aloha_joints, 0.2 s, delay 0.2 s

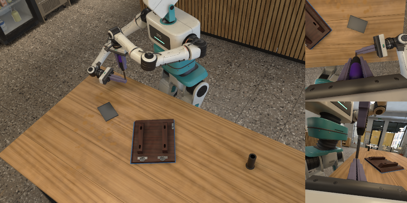R joints 46 39 -65 59 146 -100 68, 381 -128 136, -50 86 -7, 87 50 0, 2. L joints 97 -8 -81 80 -85 99 -69, 375 -120 269, 0 0 -100, 37 -93 0, 31. Torso joints 373. Base. Camera 974 1223 1479, -34 -59 -74, -80 59 -10
[1.690, -0.143, -1.409, 1.399, -1.475, 1.728, -1.205, 0.24, 0.809, 0.674, -1.143, 1.035, 2.540, -1.738, 1.194, 0.01, 0.373, 0.000, 0.000, 0.000]

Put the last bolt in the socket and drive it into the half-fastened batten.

[1.677, -0.139, -1.421, 1.411, -1.483, 1.717, -1.200, 0.18, 0.809, 0.674, -1.143, 1.036, 2.540, -1.737, 1.194, 0.01, 0.374, 0.000, 0.000, 0.000]
